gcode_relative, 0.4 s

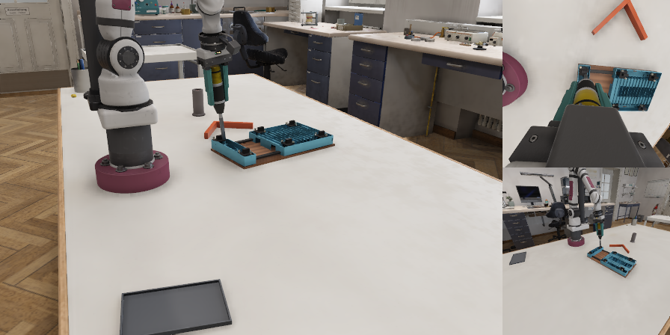R 248 91 914, 10 13 -99, 97 22 13, 34. Camera -107 -1009 1186, 35 86 -38, 93 -38 0

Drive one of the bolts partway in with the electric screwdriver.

G91 G1 X12.2 Y2.1 Z0.7 A-1.0 B5.0 C-0.4 S0.8
